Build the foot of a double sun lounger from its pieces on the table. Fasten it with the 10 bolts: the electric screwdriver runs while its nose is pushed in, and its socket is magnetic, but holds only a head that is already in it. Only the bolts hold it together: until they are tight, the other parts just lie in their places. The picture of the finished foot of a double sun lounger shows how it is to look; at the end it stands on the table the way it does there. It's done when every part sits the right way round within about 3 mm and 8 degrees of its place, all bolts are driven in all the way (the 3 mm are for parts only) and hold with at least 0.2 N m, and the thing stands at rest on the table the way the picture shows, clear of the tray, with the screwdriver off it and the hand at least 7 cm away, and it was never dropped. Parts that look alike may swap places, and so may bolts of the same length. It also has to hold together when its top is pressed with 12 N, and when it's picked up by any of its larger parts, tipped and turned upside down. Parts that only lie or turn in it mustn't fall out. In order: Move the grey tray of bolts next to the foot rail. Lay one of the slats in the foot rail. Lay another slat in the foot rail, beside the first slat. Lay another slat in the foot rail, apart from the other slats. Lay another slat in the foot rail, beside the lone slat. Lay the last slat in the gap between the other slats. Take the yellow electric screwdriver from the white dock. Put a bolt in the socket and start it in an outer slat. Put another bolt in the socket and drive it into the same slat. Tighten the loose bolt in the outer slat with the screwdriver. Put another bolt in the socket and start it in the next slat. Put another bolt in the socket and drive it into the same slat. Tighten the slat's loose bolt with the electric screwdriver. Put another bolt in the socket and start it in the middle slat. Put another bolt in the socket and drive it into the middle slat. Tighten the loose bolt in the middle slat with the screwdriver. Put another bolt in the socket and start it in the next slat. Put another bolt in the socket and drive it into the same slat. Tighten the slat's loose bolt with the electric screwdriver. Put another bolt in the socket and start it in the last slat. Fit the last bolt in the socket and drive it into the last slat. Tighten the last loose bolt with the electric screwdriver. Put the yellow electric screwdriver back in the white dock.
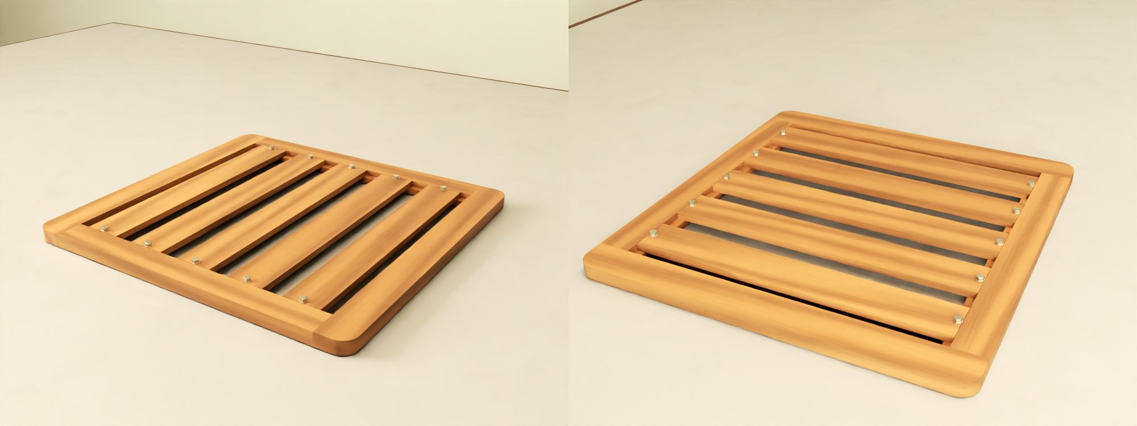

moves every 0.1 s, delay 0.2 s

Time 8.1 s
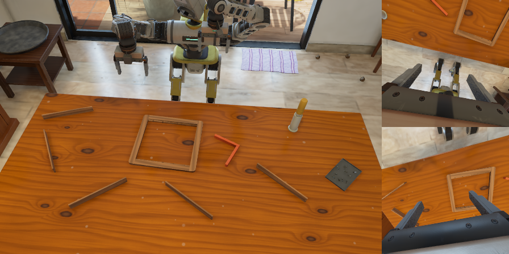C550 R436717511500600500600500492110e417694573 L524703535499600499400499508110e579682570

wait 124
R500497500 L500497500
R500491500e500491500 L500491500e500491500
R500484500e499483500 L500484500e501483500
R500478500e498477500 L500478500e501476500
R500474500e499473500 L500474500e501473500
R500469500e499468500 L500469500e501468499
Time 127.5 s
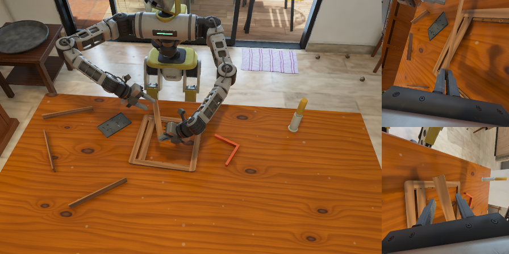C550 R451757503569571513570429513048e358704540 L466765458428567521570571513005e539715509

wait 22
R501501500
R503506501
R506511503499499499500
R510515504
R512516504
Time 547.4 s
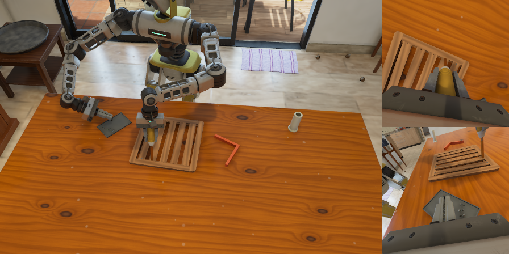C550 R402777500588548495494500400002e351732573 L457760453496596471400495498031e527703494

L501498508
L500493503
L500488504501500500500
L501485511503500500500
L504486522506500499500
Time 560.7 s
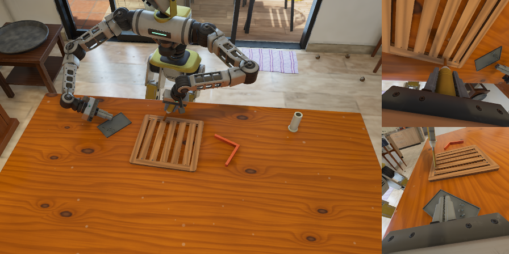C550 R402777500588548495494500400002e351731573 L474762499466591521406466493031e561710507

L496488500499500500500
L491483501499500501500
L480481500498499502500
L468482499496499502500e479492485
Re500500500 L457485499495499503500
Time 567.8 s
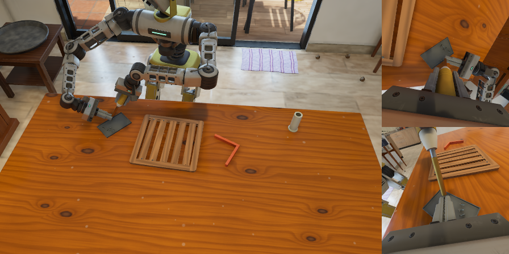C550 R402777500588548495494500400002e351731572 L417749499450586502414450497031e517705493

L497502500
R500498500500500502500
R500497500500500507500 L497502500
R500497500500500510500 L498503500
R500497500501499511500 L498504501
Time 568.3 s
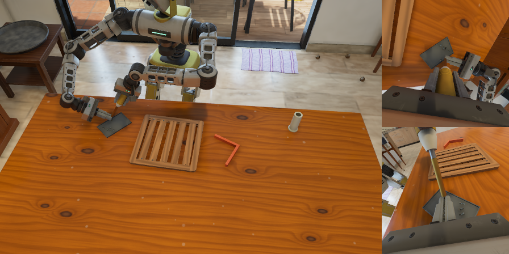C550 R401777500586551495494500400002e351730573 L416750499450587503413450497031e516705493

R501497499501499509500 L498505500
R502496499500500506500 L498505500
R502496500500500503500 L499503501
L500501501
L501499501
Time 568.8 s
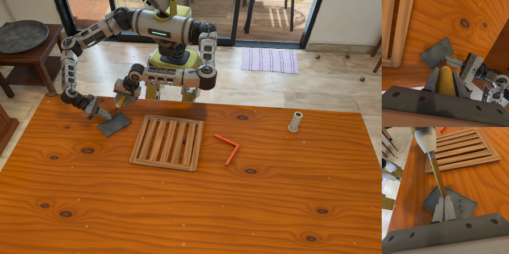C550 R401777500576565495494500400002e349726572 L416751499450586502414450496031e516706493

L502498501
L501498501
hold
L500500500500500500500
hold
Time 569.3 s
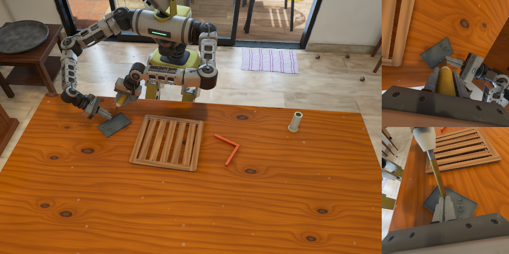C550 R401777500576565496494500400002e349725572 L417749499450586502414450496031e516705493

hold
hold
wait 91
R501500500500500499514
R501500500500500499507
R500500500500500500500
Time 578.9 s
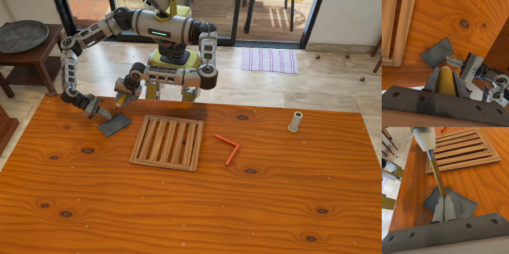C550 R401776500576565495494500400013e349725572 L417750499450586502414450496031e517705493

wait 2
R500501500500500500497 L500499501
R499500500500500500506 L500498501
R497498501 L502496501
R493496501501501501500 L505492499
R489494501503503503500 L511488495500500499500
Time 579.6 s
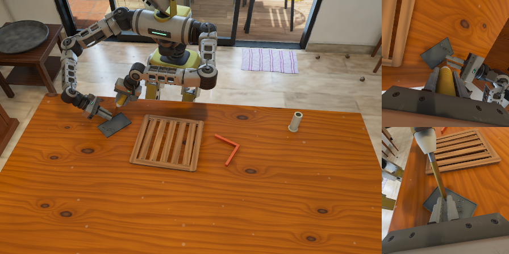C550 R401776500576564496494500400010e349725572 L416750499450587501414450496031e516705493

R489494502506506505500 L516487489500500497500
R493497504511510508500 L521490481500500495500
R497502505515514512500 L526494472500500493500
R500505505517518515500 L530498465499500491500
R501507506518521516504 L533501461499500490500
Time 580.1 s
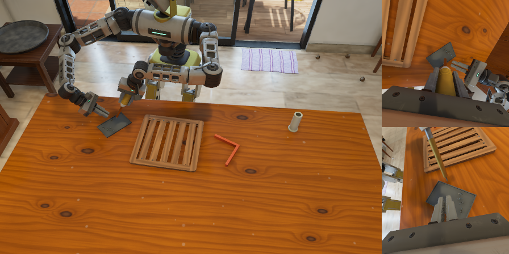C550 R397774501569572495482511402006e347722574 L424745493454589502411455496031e521703493

R501507506517523516500 L533501461499500490500
R501507506515524516500 L533500461499500490500
R501506507514524516500 L534500460499500489500
R501506506512525516500 L534501459499499489500
R501506506510526516500 L532501461499499490500
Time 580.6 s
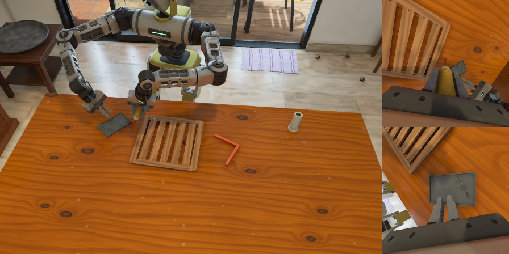C550 R397778504544590497441526424010e346715572 L442745473471596501404471497031e526700494

R501506506509526516500 L532501462499500490500
R501505506507526517500e507489484 L532502461499500490500
R501505506505526517500 L532503461499500490500e489495500
R499506506504523514500 L528505466499500491500
R499507504502517510500 L521506474498500493500
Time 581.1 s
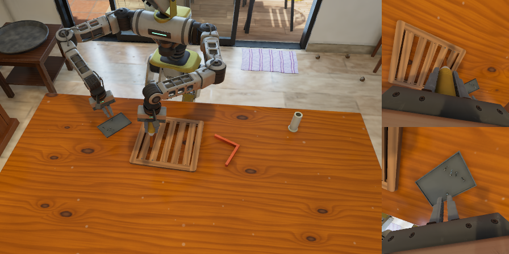C550 R398781508511599499406510468010e349708564 L461747450492600500400492497031e523698494

R500508503501510506500 L513513484499500495500
R500505501 L508514491499500497500
L503510497
R500501500500500500500 L501506499
hold
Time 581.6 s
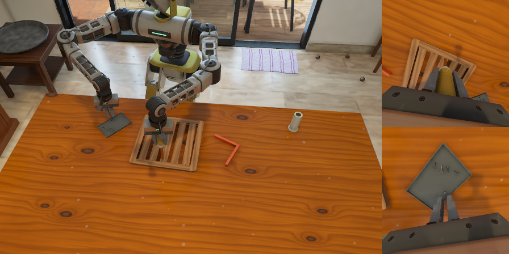C550 R398784509500600500401500485010e352708561 L469752442500600498400500497031e520699493

R500500500
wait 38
L500500501
L500502502
L499504503
L499506504
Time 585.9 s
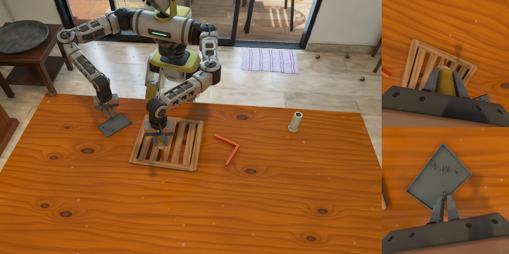C550 R398784509500600500401500485010e352708561 L469753442500600498400500497031e520699493

L499505504
L500504502
L500503501
L500503500
L500502500
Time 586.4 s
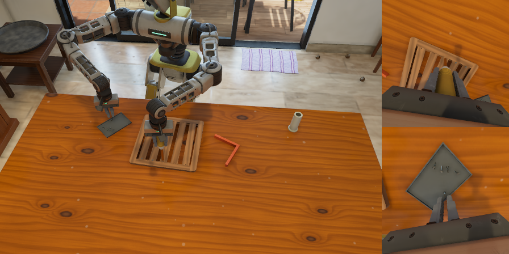C550 R398784509500600500401500485010e352708561 L468756443500600498400500497031e521701493

L500502500
hold
hold
hold
hold
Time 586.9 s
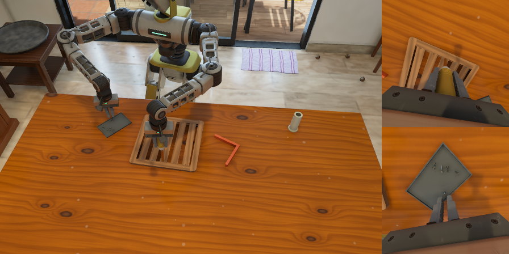C550 R398784509500600500401500485010e352708561 L468758443500600498400500497031e521701493

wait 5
L501500500
hold
L500501501
L498500502
L499500500
L502500498
L502500499
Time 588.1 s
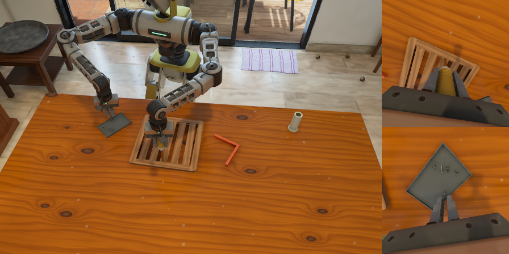C550 R398784509500600500401500485010e352708561 L468758443500600498400500497031e521702493

L500500502
L498500501
L498500499
hold
L500501500
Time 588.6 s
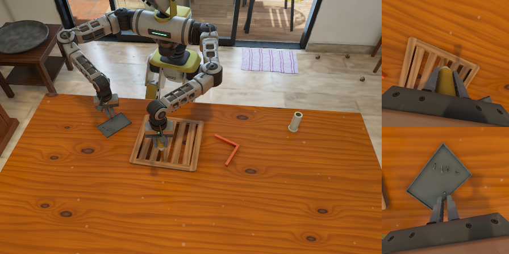C550 R398784509500600500401500485010e352708561 L468758443500600498400500497031e521702493

hold
hold
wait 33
L500501500
R500503498500499500500 L501503501
R501505495 L501505501
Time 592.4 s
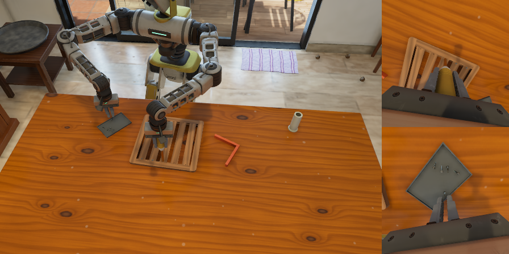C550 R398784509500600500401500485010e352708561 L468758443500600498400500497031e521702493

R501507494500498500500
R502508493500497500500 L501505500
R502508493500497500500
R502507494
R500507497500499500500 L501504501
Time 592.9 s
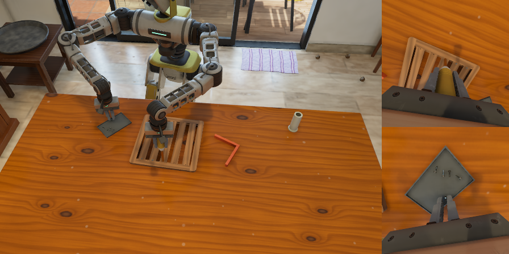C550 R398788506500600500402500481010e354710558 L468759443500600498400500497031e521702493

R499507499
R499505499
R500503499
R500502499
hold
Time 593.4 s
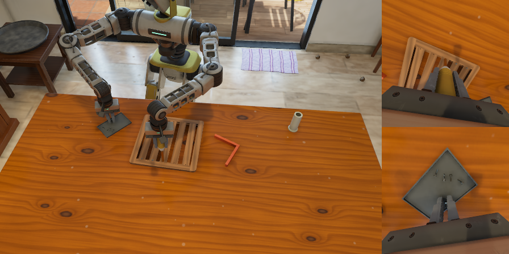C550 R398790505500600500402500480010e354711558 L468759443500600497400499497031e522702493

hold
R500500500500500500490
hold
L501504501
hold
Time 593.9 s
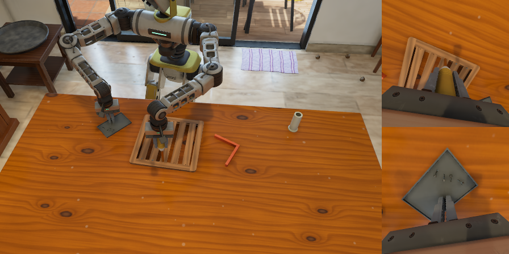C550 R398790505500600500402500480006e354712557 L468759443500600497400499497031e522702493

hold
hold
hold
R500499500 L500501501
R500498500 L500498500
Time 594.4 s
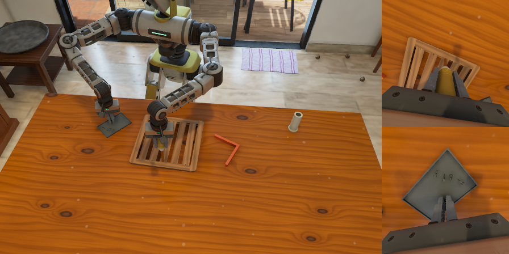C550 R398790505500600500402500480006e354711558 L468759443499600497400499497031e522702493

R501496499500502500500
R501495499500505500500
R502496498500509500500
R502498496500513500500
R503500495501516500500
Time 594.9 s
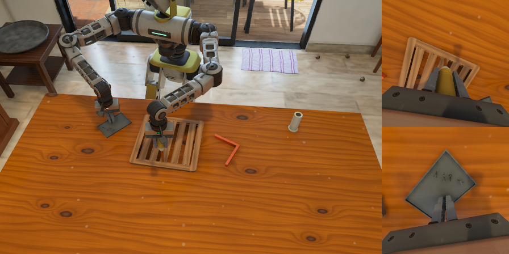C550 R399789505500600500401500485006e354711558 L468759443500600498400500497031e522702493

R503500496500518500500
R503501496500516500500
R502502497500512500500
R501504498500507500500
R500504499500503500500
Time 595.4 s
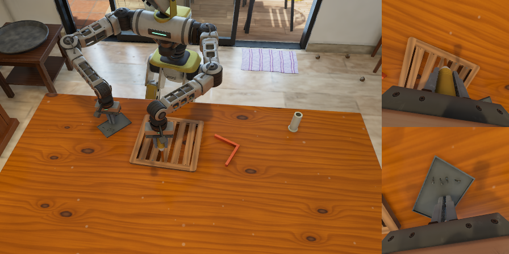C550 R400789502501600500401501513006e356712556 L468759443500600498400500497031e522702493

R500504500500501500500 L500499501
R500503500500501500514
R500501500500500500505
R499500500
hold
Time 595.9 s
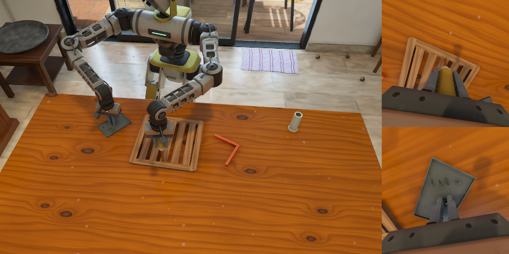C550 R400790502501600500402500518015e356713555 L468759443500600498400500497031e522702493

hold
hold
hold
R501500502500501500500
R501500503500503500500
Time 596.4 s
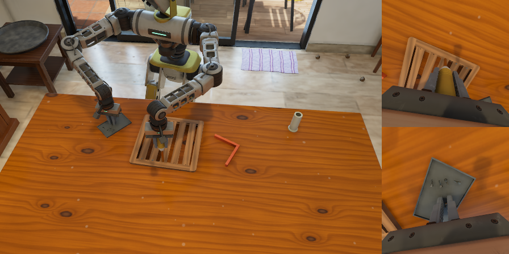C550 R400790502501600500402501518011e356713555 L468759443500600498400500497031e522702493

R501500505500504500500
R501500505500504500500
R502500505500504500500
R502499505500504500500
R502499505500504500500
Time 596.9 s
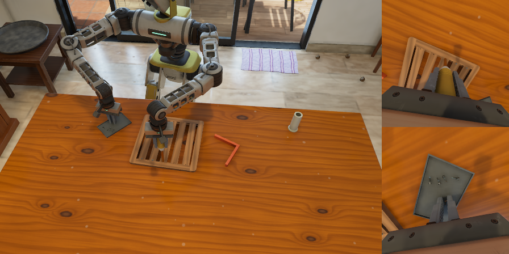C550 R401790504501600500403501524011e356713556 L468759443500600498400500497031e522702493

R502500505500503500500
R501501505500503500500
R501501504
R501501503
R501501502
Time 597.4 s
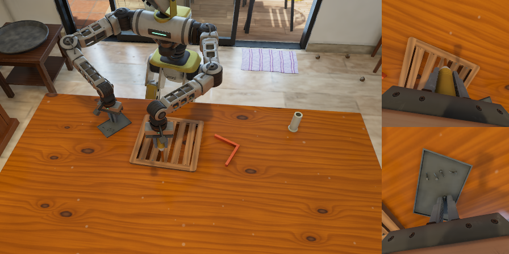C550 R401790506501600500404501530011e355713557 L468759443500600498400500497031e522702493

hold
R501501501500500500489
hold
hold
R500501501
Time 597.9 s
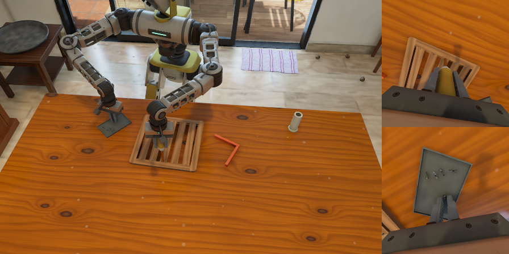C550 R402791507500600500404500530011e355713557 L468759443500600498400500497031e522702493

hold
hold
hold
hold
hold
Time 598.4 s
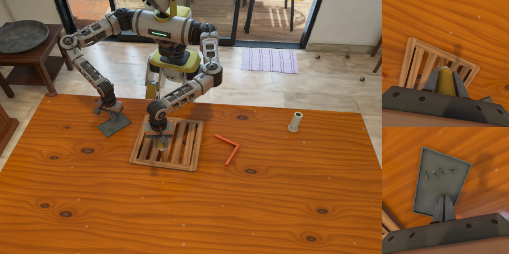C550 R402791507500600500404500530002e355713557 L468759443500600498400500497031e522702493

hold
hold
hold
hold
hold
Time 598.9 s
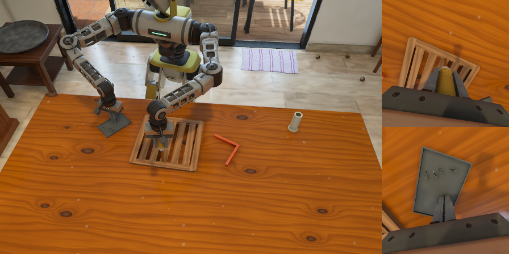C550 R402791507500600500404500530002e355713557 L468759443500600498400500497031e522702493

hold
hold
R500500501 L502500501501500501500
R500497501 L505500501501500505500
R500492500 L510501500501500509500
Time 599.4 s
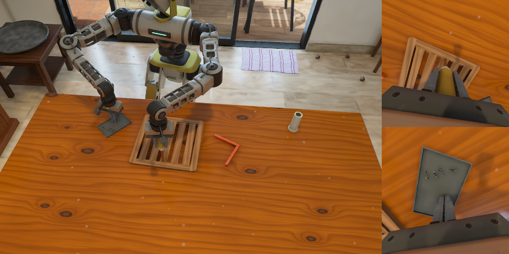C550 R402791507500600500404500530002e355713557 L468759443500600498400500497031e522702493

R501486499500498499500 L514501500502500514500
R501484499500494496500 L517502499503500517500
R500485498499487493500 L518504499502500518500
R500489497497481489500 L518505500502501518500
R500494496496477486500 L517506500502501517500
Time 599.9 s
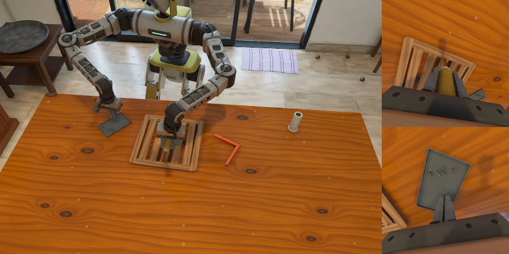C550 R402785507504600500403504524002e354711559 L475760443476597499403476497031e535705495

R501497496495475485500 L514504500502500513500
R501498496493474484500 L507498500501500506500
R501498497491474484500 L501491502
R500498497489474484500 L496485504
R500497496487474484500 L490483510
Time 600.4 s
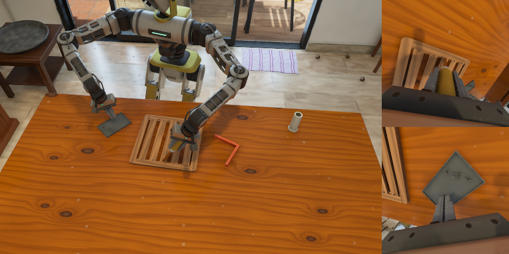C550 R402782505530595498407529479002e349713566 L481761443455589501411455496031e549711500

R500497496486475485500 L480484518500500501500
R500497496485477485500 L470486527
R500496496484478485500 L465489532e498493499
R500496496482478485500 L462490535501500501500
R500496496481479486500 L461490536501500502500
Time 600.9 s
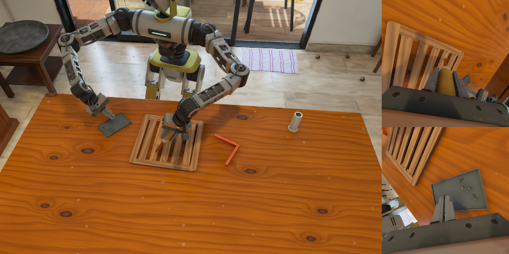C550 R402781503557582496437541434002e347720571 L471753452454589501411454497031e550709500

R500497496480480486500 L462490536
R500496496479482486500 L462490536500500501500
R500496497478483486500 L461490537500500501500
R499496497478485486500 L461491537e479493493
R499497497481488488500e505512497 L461491537500500502500
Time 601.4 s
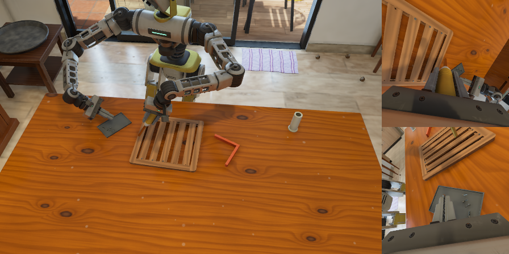C550 R402778501578562495476523406002e349727573 L450749471453588501412453496031e544706498

R500498498487492492500 L462491537
R500498499492495496500 L463491536
L463494533500501501500
L465496528
R500500500500500500500 L473503519500500501500
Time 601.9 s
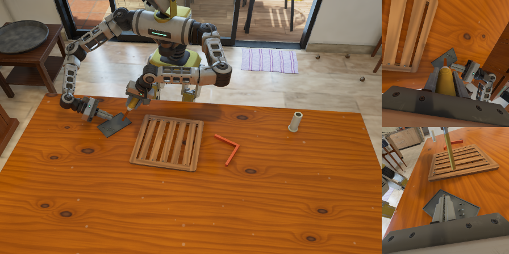C550 R402777500588547495494501400002e351733573 L428744492451587501413451497031e527702494

L481508511
L489509505
L495506502
L499503500
hold
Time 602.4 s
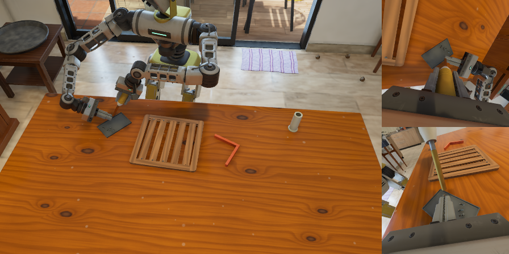C550 R402777500588547495494500400002e351733573 L418747498450587501413450497031e518703493

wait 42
L500500501
L499501502
L499501503
L499501503
L498502502
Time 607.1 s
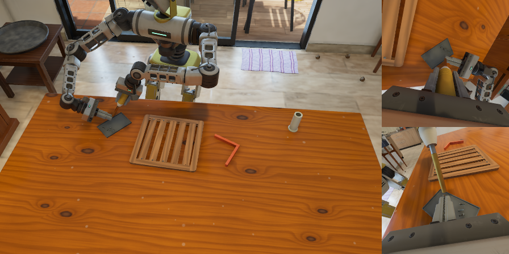C550 R402777500588547495494501400002e351733573 L418748498450587501413450497031e518703493

L498502501
L498502500
L499502500
R500499500 L498502500
L498502500
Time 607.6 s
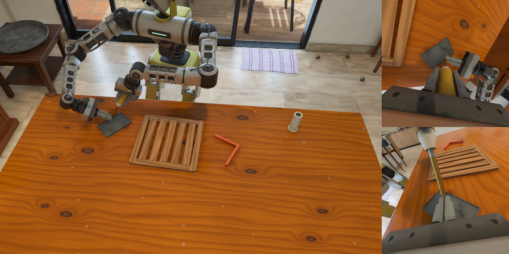C550 R402777500588548495494501400002e351733573 L417749499450586501414450497031e517704493

L497502500
R502498500499500500500 L497502500
R501497500500500504500 L497503500
R501496500500499509500 L497503500
R501496500500499511500 L497504500
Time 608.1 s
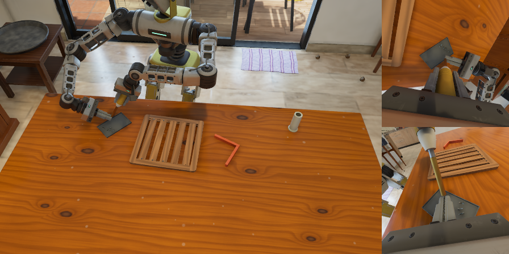C550 R401778500587549494493500400002e351733573 L416750499450587502413450496031e516704493

R502496500500500510500 L497505500
R502496500501500507500 L497506500
R503495499500499504500
L500502500
R504495500500499500500 L502499500
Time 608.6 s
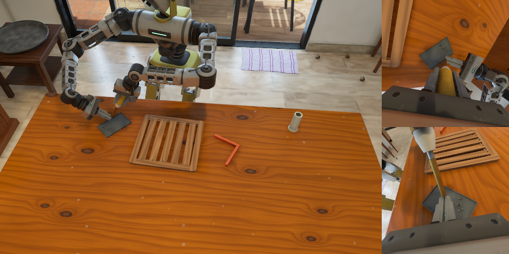C550 R400778500576565495493500400001e349728573 L415751499450587502414450496031e515705493

R503496500 L502498501
L502498501
hold
R501498500
hold
